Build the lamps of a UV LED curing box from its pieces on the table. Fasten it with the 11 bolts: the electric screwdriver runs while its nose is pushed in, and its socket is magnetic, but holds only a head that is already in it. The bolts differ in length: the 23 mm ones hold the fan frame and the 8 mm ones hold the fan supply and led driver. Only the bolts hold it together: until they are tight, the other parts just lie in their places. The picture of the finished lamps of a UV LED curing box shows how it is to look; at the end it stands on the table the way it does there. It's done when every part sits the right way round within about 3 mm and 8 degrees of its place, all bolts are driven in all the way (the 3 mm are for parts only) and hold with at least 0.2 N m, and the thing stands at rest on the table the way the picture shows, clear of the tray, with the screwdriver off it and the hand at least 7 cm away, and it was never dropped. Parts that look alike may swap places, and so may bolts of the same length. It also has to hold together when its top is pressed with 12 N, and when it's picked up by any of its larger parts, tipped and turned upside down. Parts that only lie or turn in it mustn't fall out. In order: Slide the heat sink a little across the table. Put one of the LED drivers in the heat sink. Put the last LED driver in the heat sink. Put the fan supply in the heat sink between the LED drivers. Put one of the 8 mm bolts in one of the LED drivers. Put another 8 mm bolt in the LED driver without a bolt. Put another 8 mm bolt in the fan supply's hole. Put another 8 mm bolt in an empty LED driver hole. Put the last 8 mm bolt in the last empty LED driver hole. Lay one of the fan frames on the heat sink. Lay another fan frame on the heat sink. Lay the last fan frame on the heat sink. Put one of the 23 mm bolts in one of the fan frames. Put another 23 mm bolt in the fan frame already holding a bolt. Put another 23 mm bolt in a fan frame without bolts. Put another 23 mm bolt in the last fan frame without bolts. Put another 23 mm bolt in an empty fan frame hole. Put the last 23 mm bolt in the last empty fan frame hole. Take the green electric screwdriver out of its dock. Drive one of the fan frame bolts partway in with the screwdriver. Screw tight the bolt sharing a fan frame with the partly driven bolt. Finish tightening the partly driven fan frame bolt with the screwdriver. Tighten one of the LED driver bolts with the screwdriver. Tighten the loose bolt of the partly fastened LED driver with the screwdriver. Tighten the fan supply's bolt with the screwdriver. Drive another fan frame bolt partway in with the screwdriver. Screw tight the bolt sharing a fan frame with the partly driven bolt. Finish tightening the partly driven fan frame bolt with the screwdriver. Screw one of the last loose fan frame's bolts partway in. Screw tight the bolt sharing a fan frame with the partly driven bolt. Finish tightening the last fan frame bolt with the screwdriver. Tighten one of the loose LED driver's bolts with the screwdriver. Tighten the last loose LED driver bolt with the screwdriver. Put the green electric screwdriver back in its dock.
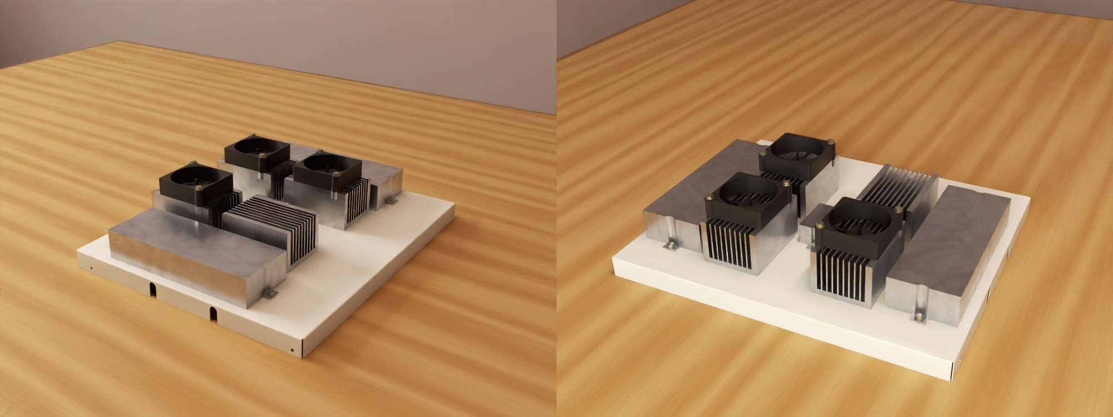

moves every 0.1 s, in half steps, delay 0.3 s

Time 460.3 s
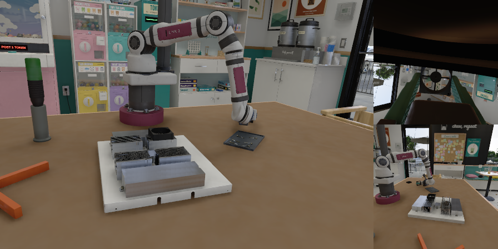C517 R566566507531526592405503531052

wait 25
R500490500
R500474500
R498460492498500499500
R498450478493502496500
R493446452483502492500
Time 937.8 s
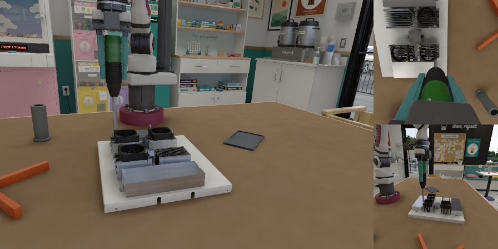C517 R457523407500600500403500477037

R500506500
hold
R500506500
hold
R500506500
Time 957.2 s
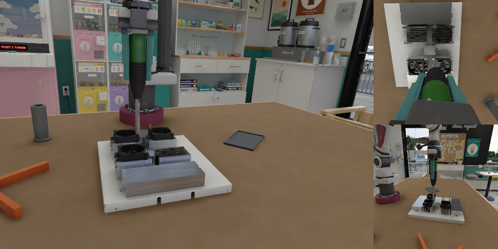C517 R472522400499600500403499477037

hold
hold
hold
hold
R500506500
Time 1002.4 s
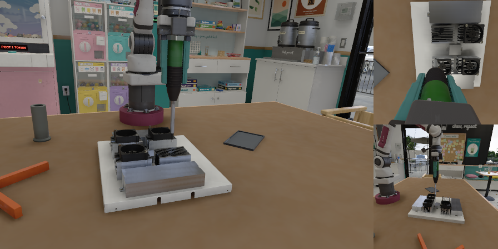C517 R493524408500600500403501477037

hold
hold
hold
hold
hold
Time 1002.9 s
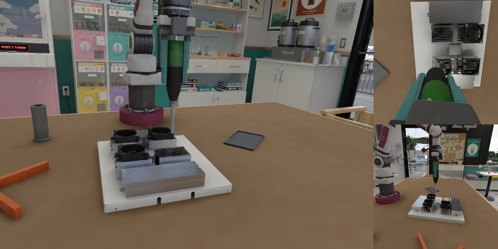C517 R493524408500600500403501477037

hold
hold
hold
hold
hold
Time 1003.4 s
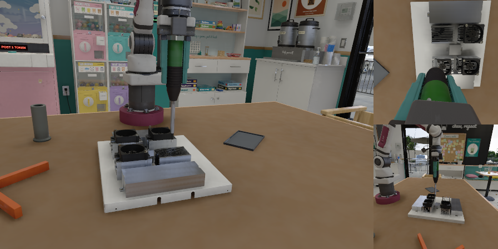C517 R493524408500600500403501477037

hold
hold
hold
hold
hold
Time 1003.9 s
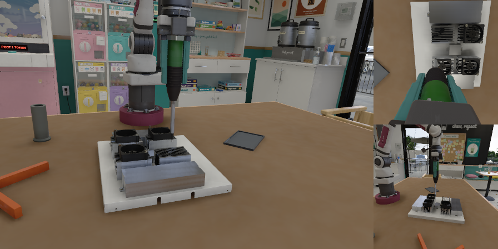C517 R493524408500600500403501477037

hold
hold
hold
hold
hold
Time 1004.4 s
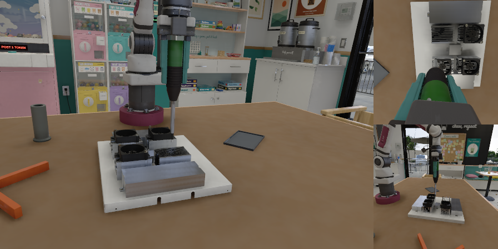C517 R493524408501600500403501477037

hold
hold
hold
hold
hold
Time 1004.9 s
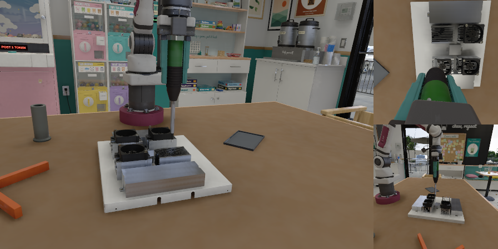C517 R493524408500600500403501477037

R500500500
R500494500
R500490500
R498488501
R498484501
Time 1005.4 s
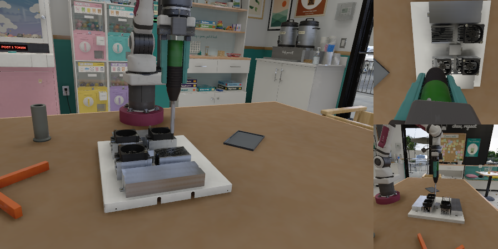C517 R493523408500600500403500477037

R498480501
R498476501
R494470502
R479472512
R462478521
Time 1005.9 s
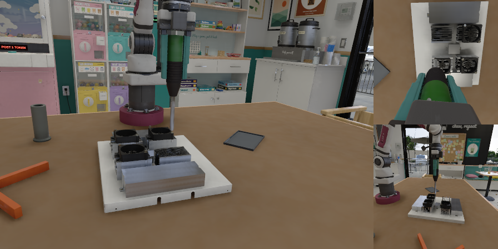C517 R493520408500600500403500477037

R452486528
R451496531
R462510526
R478520517
R490520509
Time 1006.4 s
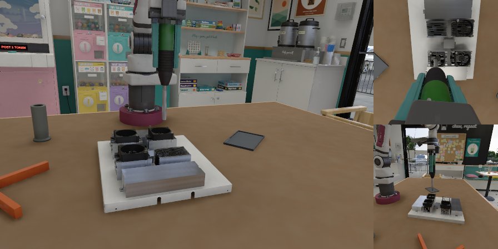C517 R486515412500600500403500477037

R497514503
R500508500
hold
hold
hold
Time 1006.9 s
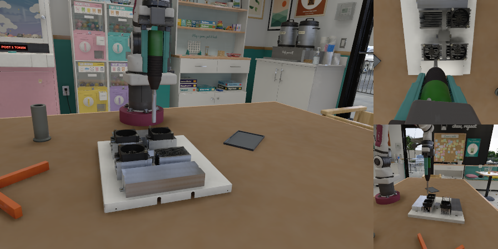C517 R480519416500600500403500477037

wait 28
R498498499
R493498498
R488498495
R488498495
R491500496
R494502500
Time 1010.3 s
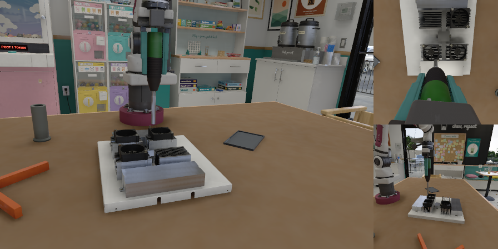C517 R480520415500600500403500477037

R496502501
R498502501
hold
R500502500
R500502500
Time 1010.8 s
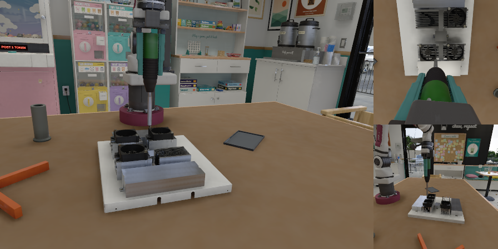C517 R478520415500600500403500477037

R500504500
R500506500
R502508499
R502508499
R500510500
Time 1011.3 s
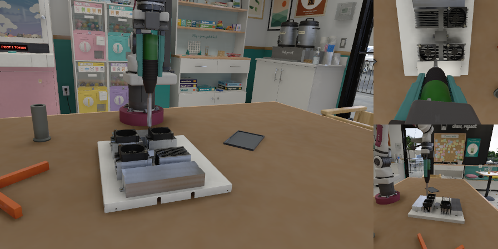C517 R477521415500600500403500477037

hold
R500508500
hold
hold
hold
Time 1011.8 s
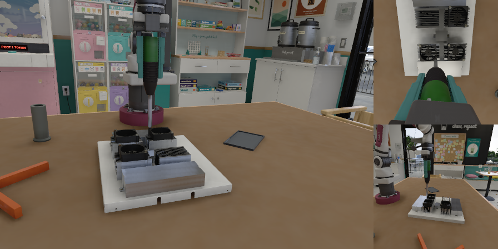C517 R478522415500600501403501477037

hold
hold
hold
R500506500
hold
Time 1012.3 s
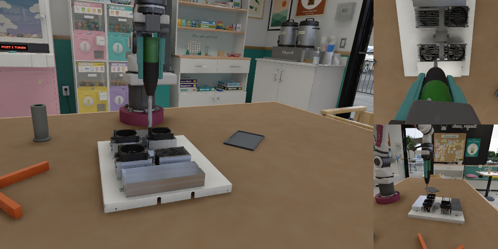C517 R478523415500600501403500477037

hold
R498506499
hold
hold
hold
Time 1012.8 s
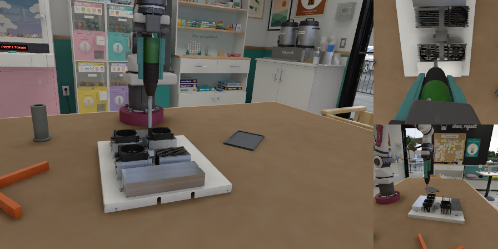C517 R478523415500600500403500477037

hold
hold
hold
R500506500
hold
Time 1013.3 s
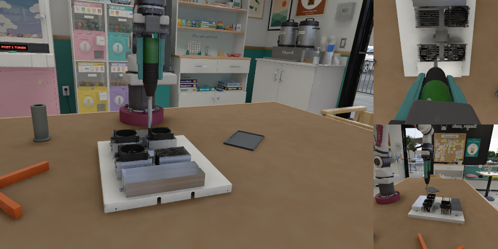C517 R478523415500600501403500477037

hold
hold
R500506500
hold
hold
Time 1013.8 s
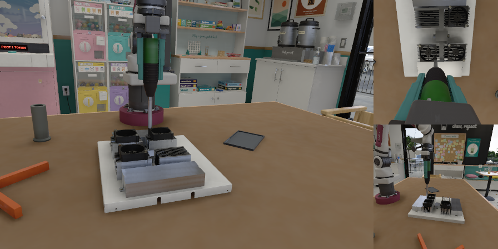C517 R478523415500600501403500477037

R498506499
hold
hold
R500506500
hold
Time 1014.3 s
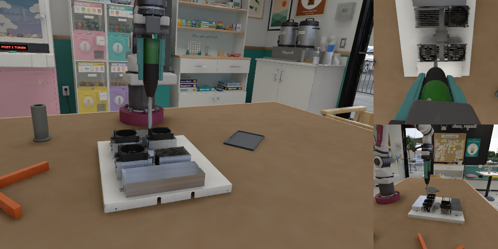C517 R478523415500600501403500477037

hold
hold
hold
hold
hold
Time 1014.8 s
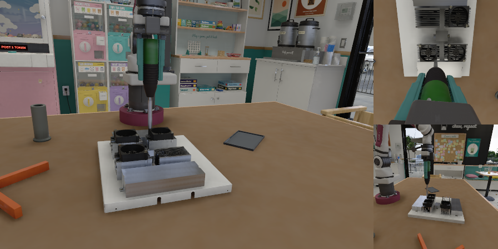C517 R478524415500600501403500476037

hold
hold
hold
hold
hold
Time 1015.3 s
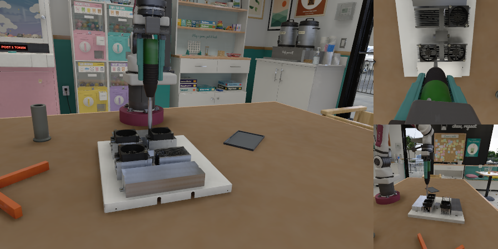C517 R478524415500600501403500477037

hold
hold
hold
hold
hold
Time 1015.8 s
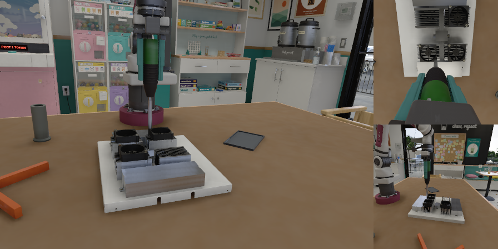C517 R478524415500600501403500477037

hold
hold
hold
hold
hold
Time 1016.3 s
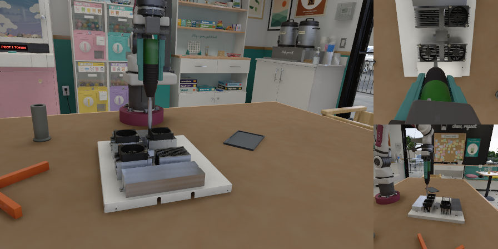C517 R478524415500600501403500477037

hold
hold
hold
hold
hold
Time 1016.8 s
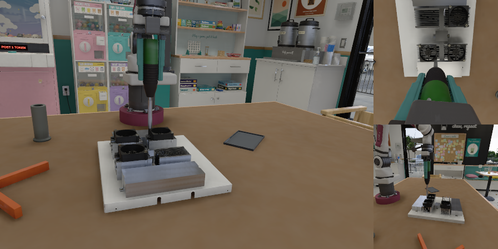C517 R478524415500600501403500477037

hold
hold
hold
hold
hold
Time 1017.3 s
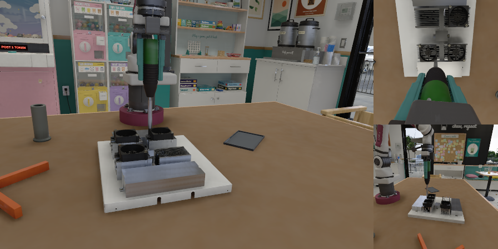C517 R478524415500600501403500477037

hold
hold
hold
hold
hold
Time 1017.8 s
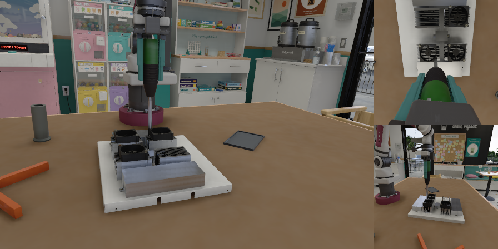C517 R478524415500600501403500477037

hold
hold
hold
hold
hold
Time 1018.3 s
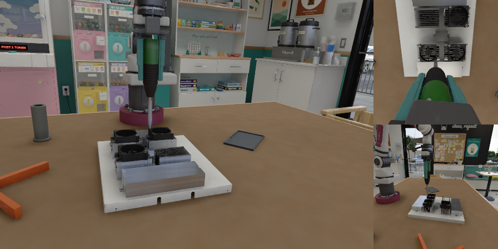C517 R478524415500600501403500477037

R498498501
R498492501
R498490501
R498490499
R498484499
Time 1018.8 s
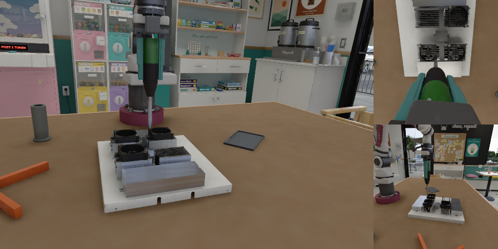C517 R478523415500600500403500477037

R500480500
R505474503500498500500
R512470507500496500500
R526478518500492500500
R538494533500486500500
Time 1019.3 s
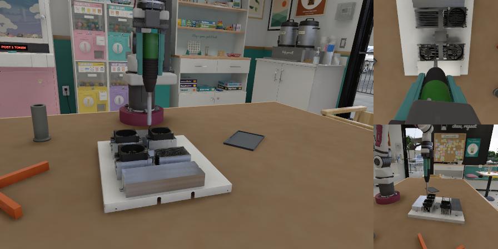C517 R478520415500600500403500477037

R552516550500478500500
R556530557500476500500
R549540555502476499500
R536542546501480498500
R521542531501486498500
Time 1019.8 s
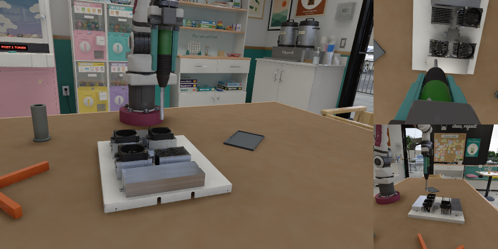C517 R487519423499600499406499465037

R507536517501490498500
R498528507
R494516502
R496506499
R498500499
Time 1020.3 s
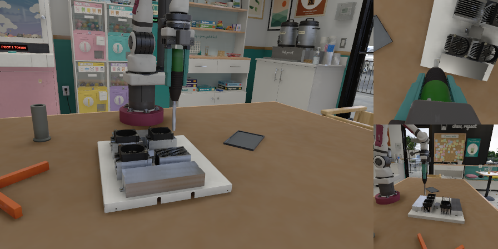C517 R493530431500600500412500452037

hold
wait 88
R500502500
R498506499
R494510500
R494512500
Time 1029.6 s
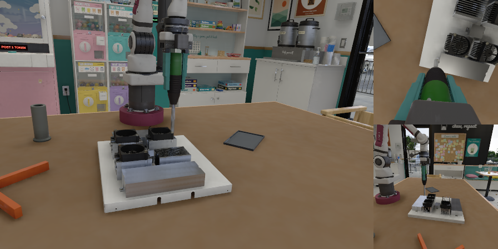C517 R492531431500600500412500452037

R496510501
R499506502
R498502501
R498502501
R500502500
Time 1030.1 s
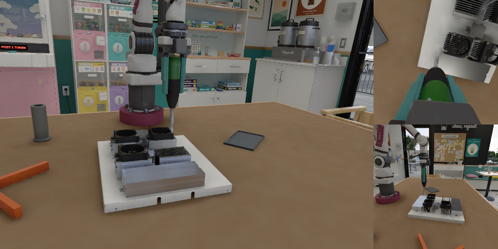C517 R491535431500600500412500452037

R500502500
hold
R498500499
R497500497
R496502495
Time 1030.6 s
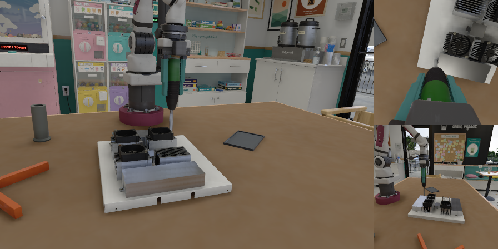C517 R491536431500600500412500452037

R496502495
hold
hold
R498502499
R498504501
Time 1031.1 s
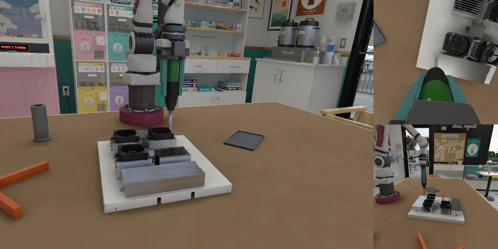C517 R490536430500600500412500452037

R498506501
R498506501
hold
hold
hold
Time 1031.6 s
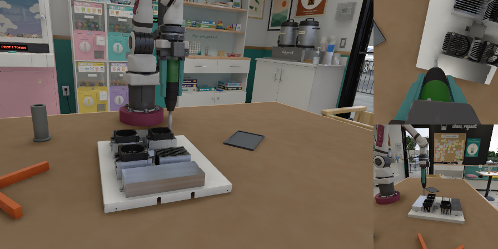C517 R490536430501600500412501452037

hold
hold
R498504501
R498506501
hold
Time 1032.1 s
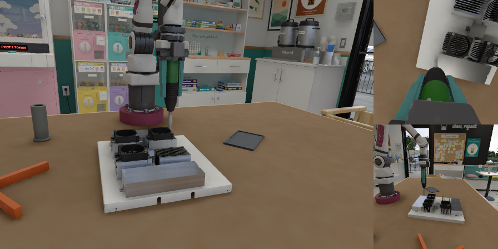C517 R490536430501600500412501452037

hold
R498506501
hold
hold
hold
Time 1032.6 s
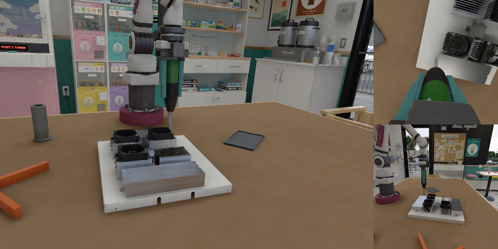C517 R490537430501600500412501452037

hold
hold
hold
hold
R498506501
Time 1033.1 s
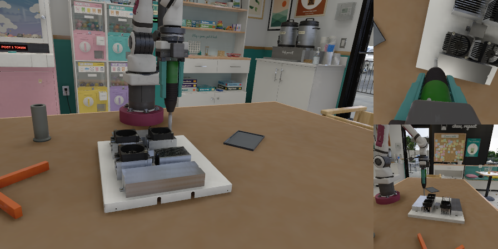C517 R490537430501600500412501452037

hold
hold
hold
R498506501
hold
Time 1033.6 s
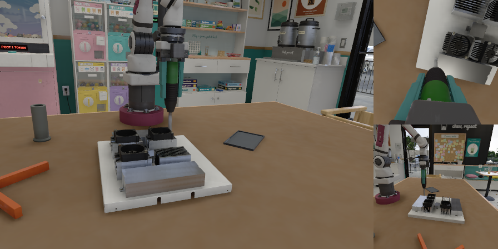C517 R490537430501600500412501452037

hold
hold
R498506499
hold
R498506501
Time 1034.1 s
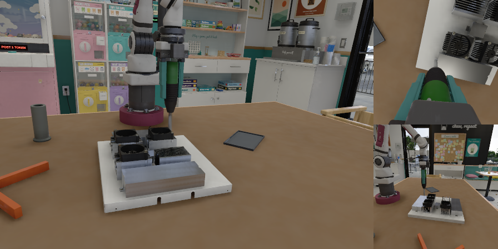C517 R490537430501600500412501452037

hold
hold
R498506501
hold
hold
